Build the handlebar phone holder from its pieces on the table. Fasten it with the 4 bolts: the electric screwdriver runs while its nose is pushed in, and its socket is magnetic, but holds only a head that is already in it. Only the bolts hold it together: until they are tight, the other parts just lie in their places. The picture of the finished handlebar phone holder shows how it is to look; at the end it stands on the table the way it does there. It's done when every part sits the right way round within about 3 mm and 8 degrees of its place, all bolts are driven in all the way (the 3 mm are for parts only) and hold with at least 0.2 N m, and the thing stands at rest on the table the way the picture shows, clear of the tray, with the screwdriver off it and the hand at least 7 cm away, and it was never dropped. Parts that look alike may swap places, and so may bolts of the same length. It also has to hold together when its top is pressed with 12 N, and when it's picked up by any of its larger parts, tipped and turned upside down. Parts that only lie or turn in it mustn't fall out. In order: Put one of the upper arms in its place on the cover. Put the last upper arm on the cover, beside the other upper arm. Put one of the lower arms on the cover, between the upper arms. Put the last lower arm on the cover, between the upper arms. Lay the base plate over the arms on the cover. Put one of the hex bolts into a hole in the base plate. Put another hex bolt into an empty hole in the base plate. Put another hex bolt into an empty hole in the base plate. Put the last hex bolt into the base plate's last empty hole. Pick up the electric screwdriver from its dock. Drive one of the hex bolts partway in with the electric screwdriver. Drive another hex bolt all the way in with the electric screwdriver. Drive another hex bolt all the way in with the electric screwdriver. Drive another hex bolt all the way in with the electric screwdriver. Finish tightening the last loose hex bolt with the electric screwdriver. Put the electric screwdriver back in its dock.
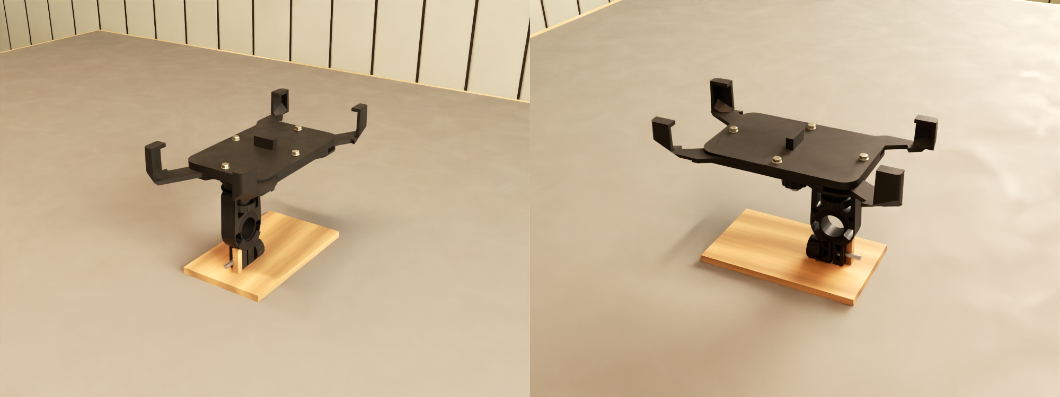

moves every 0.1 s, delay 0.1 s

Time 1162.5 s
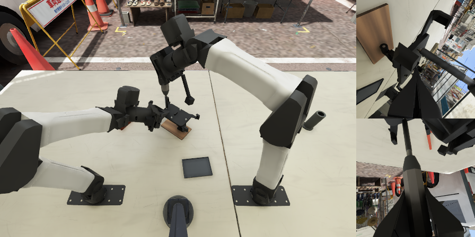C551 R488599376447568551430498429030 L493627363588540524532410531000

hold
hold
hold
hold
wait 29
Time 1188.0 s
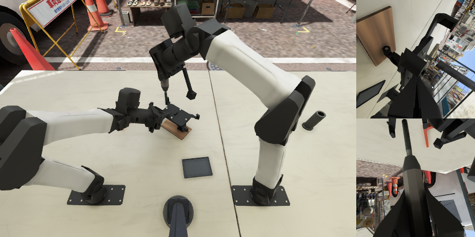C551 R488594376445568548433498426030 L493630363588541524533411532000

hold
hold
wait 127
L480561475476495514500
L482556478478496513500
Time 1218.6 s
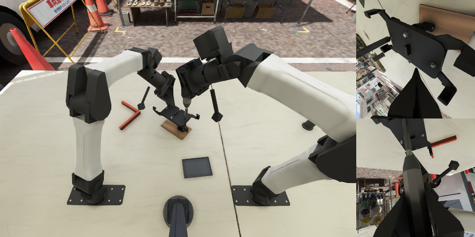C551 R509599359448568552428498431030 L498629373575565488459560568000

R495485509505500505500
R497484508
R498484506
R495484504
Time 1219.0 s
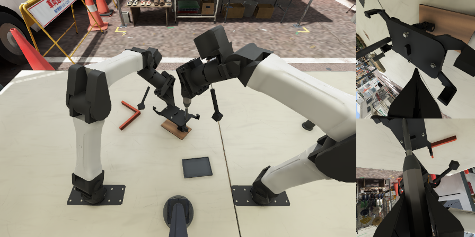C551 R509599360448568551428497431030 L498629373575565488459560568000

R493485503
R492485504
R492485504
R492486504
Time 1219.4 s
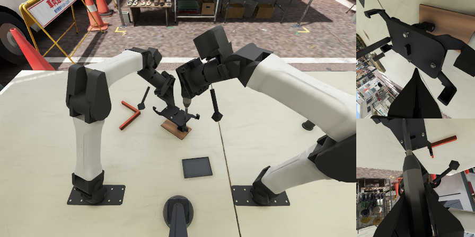C551 R508599359448568552428498431030 L498629373575565488459560568000

hold
hold
hold
hold
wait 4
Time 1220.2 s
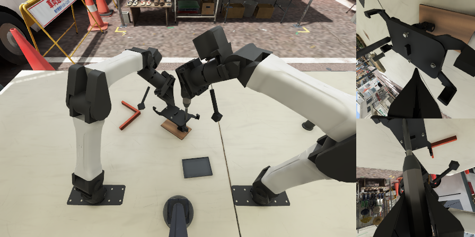C551 R508599359448568552428498431030 L498629373575565488459560568000

hold
hold
hold
hold
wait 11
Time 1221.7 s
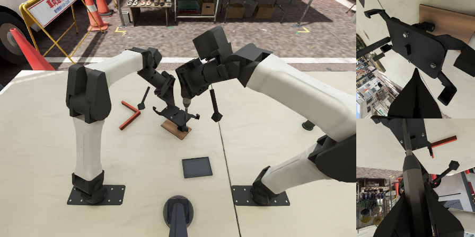C551 R508599359448568552428498431030 L498629373575565488459560568000

hold
hold
hold
hold
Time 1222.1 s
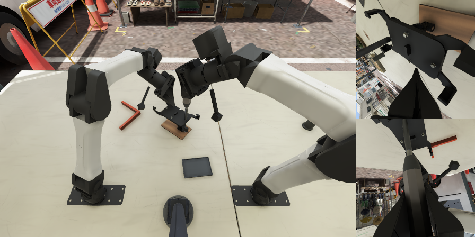C551 R508599359448568552428498431030 L498629373575565488459560568000

hold
hold
hold
hold
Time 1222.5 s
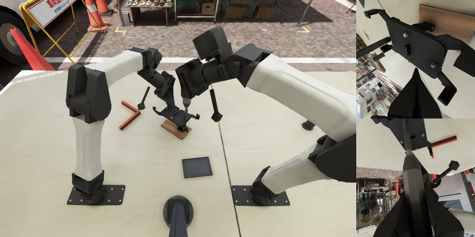C551 R508599359448568552428498431030 L498629373575565488459560568000

hold
hold
hold
hold
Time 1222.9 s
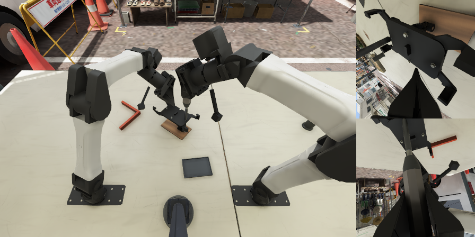C551 R508599359448568552428498431030 L498629373575565488459560568000

hold
hold
hold
hold
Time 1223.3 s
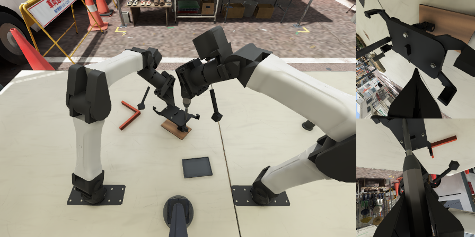C551 R508599359448568552428498431030 L498629373575565488459560568000

hold
hold
hold
hold
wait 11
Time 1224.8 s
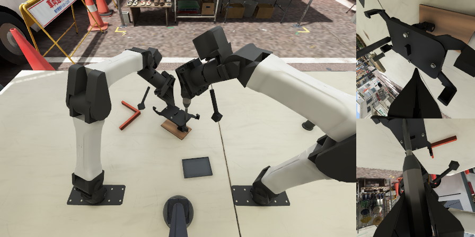C551 R508599359448568552428498431030 L498629373575565488459560568000

hold
hold
hold
hold
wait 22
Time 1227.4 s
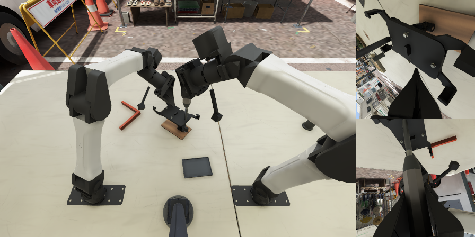C551 R508599359448568552428498431030 L498629373575565488459560568000

hold
hold
R493485505
hold
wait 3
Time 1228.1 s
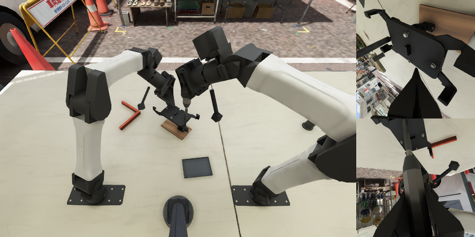C551 R508600359448568552428498431030 L498629373575565488459560568000

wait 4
R494486505 L500501500
R496487506504500504500 L500501501
R498488505504500503500 L500501501500500500500
R499492503503500503500 L499503501
R501497500501500501500 L499504501
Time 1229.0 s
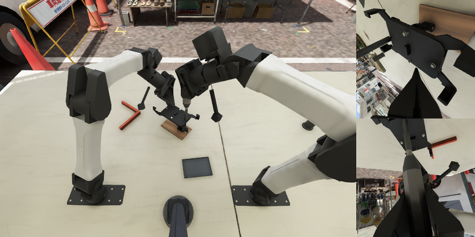C551 R509600360449569552428498431030 L498629374575565488459560568000

R503506497498500498500 L499506500
R507516494495500495500 L498507500
R513527490491500492500 L496512501499499502500
R517539484487500488500 L494515501499499504500
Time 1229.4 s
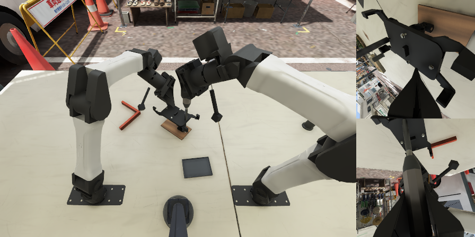C551 R509600360449569552428498431030 L498630374575565488459560568000

R523548478483500484500 L492518500499500506500
R528555472480500481500 L489524500499500508500
R530558469479500480500 L487529501498499510500
R531560468478500479500 L486531501497499511500
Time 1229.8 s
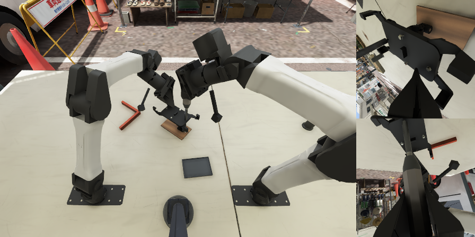C551 R509602360449570551428498431030 L497631374574566488458560568000

R531560469477500479500 L486532501
R531560469
hold
hold
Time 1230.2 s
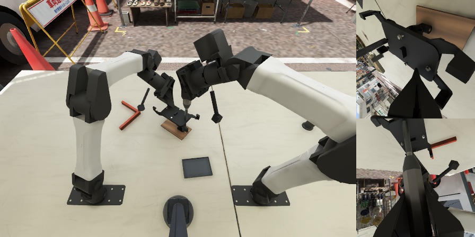C551 R510602359449569551428498431030 L497632374574566488458560568000

R530561468
hold
R531561470
hold
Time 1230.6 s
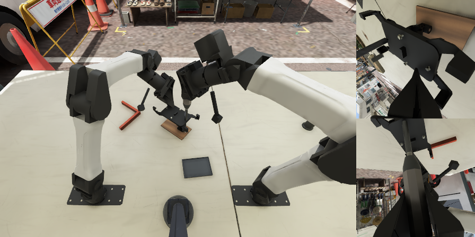C551 R510602359449569551428498431030 L497632374574566488458560568000

hold
hold
R530561468
hold
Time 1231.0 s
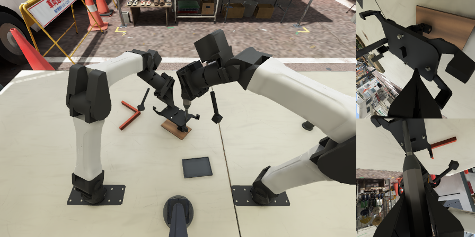C551 R510602359449569551428498431030 L497632374574566488458560568000

hold
hold
hold
hold
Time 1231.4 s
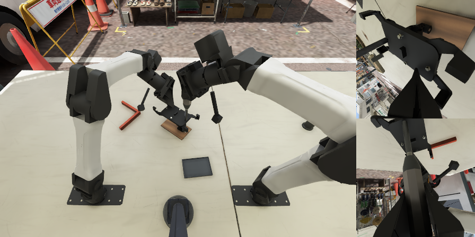C551 R510602359449569551428498431030 L497632374574566488458560568000

R531561469
hold
R530561469
hold
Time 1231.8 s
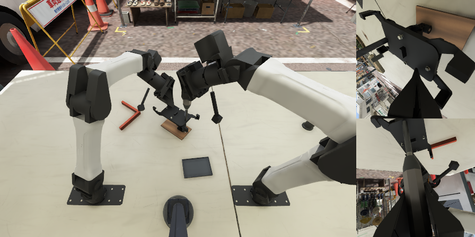C551 R510602359449569551428498431030 L497632374574566488458560568000

L486533500
R530561469 L486534500497499512500
R530561469 L485536500
L484538500497499513500
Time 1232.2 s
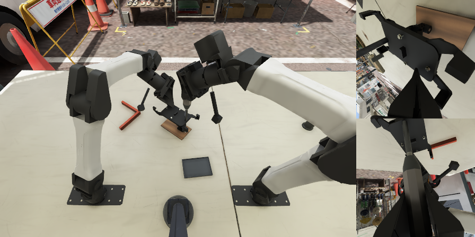C551 R509603359449569551428498431030 L497632374574566488458560568000

R530562468 L483540499497499514500
L482542500497499515500
L481543499
L480544500497499516500
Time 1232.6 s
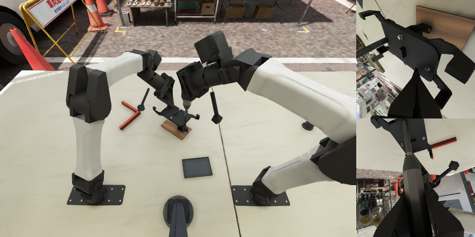C551 R509603359448569551429498430030 L497632374574566488458560568000

L481544499
hold
hold
hold
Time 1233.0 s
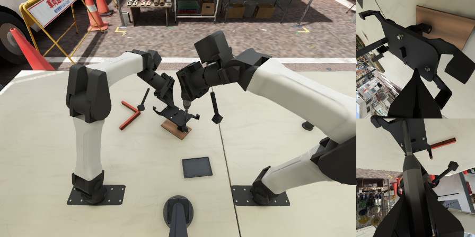C551 R510603359448569551429498430030 L497632374574566488458560568000

hold
hold
hold
R530561470
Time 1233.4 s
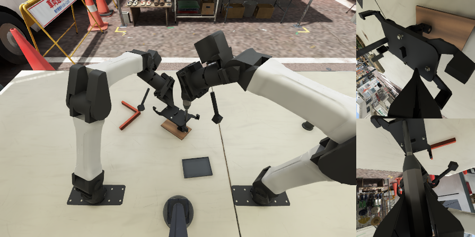C551 R510603359448569551429498430030 L497632374574566488458560568000

R527557473479501480500
R523551477481501482500
R519541483485501486500
R512529488489500490500
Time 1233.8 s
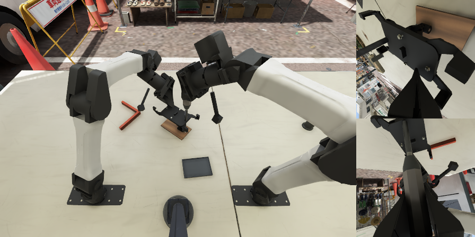C551 R509602359448569551429498430030 L497632374574566488458560568000

R506516494494499494500
R501504501498499498500
R498494505501499501500
R495485509504499504500
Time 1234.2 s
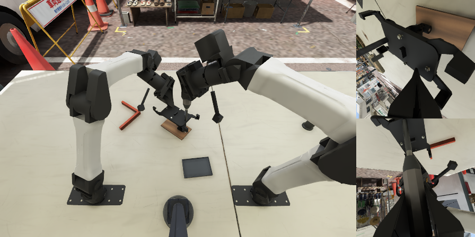C551 R509601359447568551430498429030 L497632374574566488458560568000

R495479509505499504500
R495475509
R496471509
R497466507
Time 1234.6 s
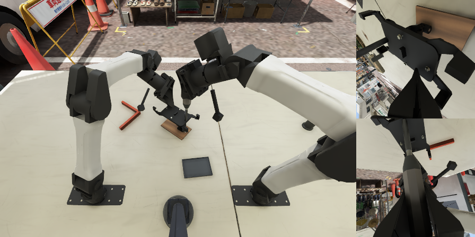C551 R509601360446569549431497428030 L497632374574566488458560568000

R497463506
R497464506
R497471507
hold
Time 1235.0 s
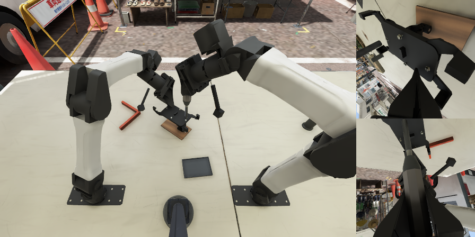C551 R509596360446569549430497428030 L497632374574566488458560568000

hold
hold
hold
hold
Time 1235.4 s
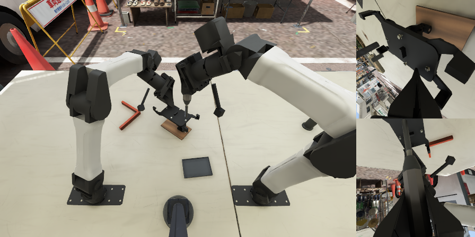C551 R509596360446569549430497428030 L497632374574566488458560568000

hold
hold
hold
hold
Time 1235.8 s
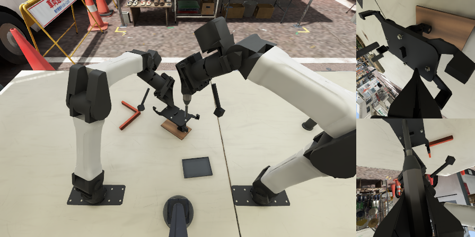C551 R509596360446569549430497428030 L497632374574566488458560568000

hold
hold
hold
hold
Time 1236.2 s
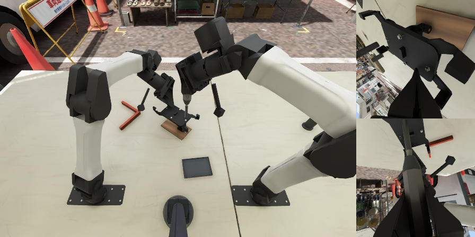C551 R509596360446569549430497428030 L497632374574566488458560568000

hold
hold
hold
hold
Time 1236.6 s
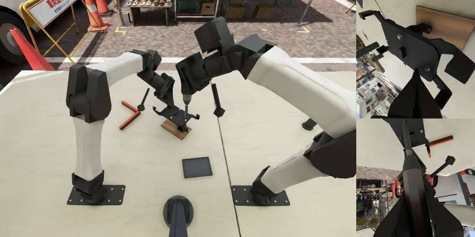C551 R509596360446569549430497428030 L497632374574566488458560568000

hold
hold
hold
hold
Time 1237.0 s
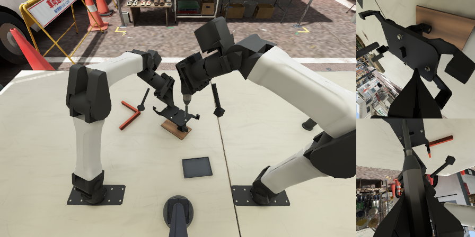C551 R509596360446569549430497428030 L497632374574566488458560568000

hold
hold
hold
hold
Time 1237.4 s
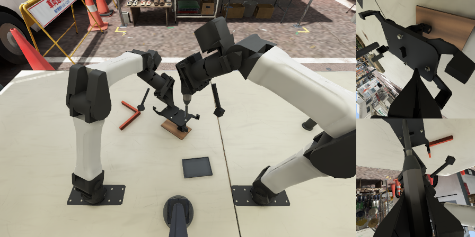C551 R509596360446569549430497428030 L497632374574566488458560568000

hold
hold
hold
hold
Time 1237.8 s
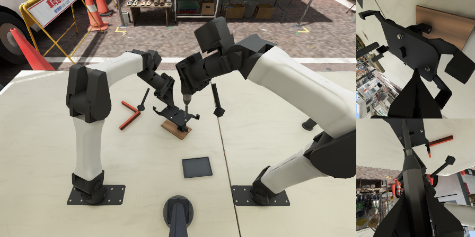C551 R509596360446569549430497428030 L497632374574566488458560568000

hold
hold
hold
hold
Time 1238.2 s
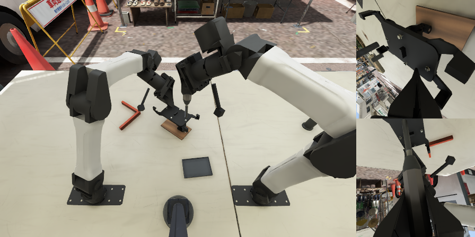C551 R509596360446569549430497428030 L497632374574566488458560568000

hold
hold
hold
hold
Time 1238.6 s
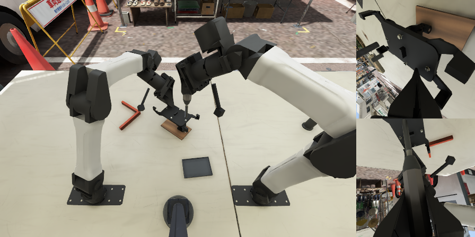C551 R509596360446569549430497428030 L497632374574566488458560568000

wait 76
L481544500497499516500
hold
L480544500
hold
hold
R495481507
R493483508507501505500
R491484512507503506500
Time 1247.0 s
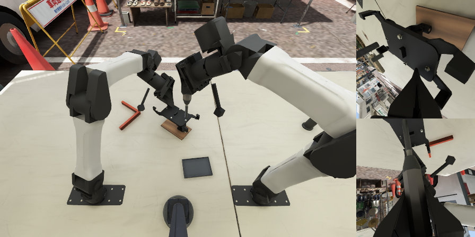C551 R508596360446569549431497428030 L497632374574566488458560568000

R488482520508504506500
R486480528508505506500
R484479533507505505500
R483479535507504506500
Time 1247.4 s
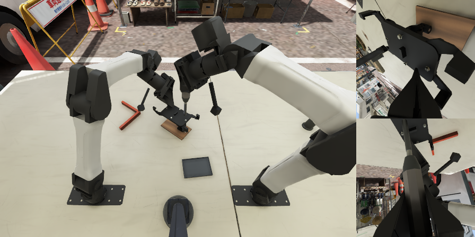C551 R507596365449568553427498432030 L497632374574566488458560568000

R485480532
R488481525508502506500
hold
R493480511
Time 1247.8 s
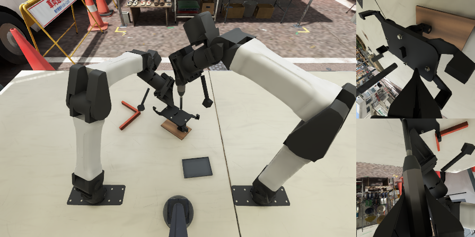C551 R503596373451568554425498434030 L497632374574566488458560568000

R495481509
hold
R494482508507501506500
hold
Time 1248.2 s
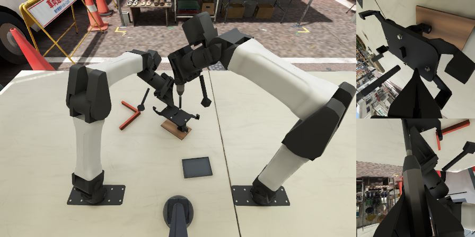C551 R503597373451568555425499434030 L497632374574566488458560568000

hold
hold
R495479508507500506500
hold
R495479507
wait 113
R495480508
R495483509
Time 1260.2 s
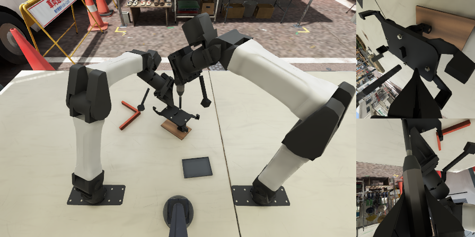C551 R503597373451568555424498435030 L497632374574566488458560568000

R494485509506500506500
R494484508
R494483506507499506500
R494483504507499505500
